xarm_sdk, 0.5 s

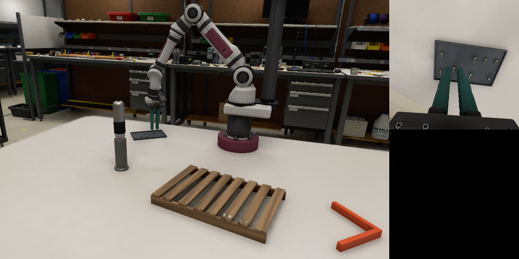R 6 -378 40, -9 -7 -99, 65 -76 0, 12. Camera 1126 136 428, -91 -27 -31, -29 96 3
arm.set_servo_cartesian([5.5, -377.7, 40.1, -180.0, 6.4, 40.5])
arm.set_gripper_position(130)

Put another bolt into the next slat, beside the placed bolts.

arm.set_servo_cartesian([3.7, -379.8, 24.8, -180.0, 6.9, 40.5])
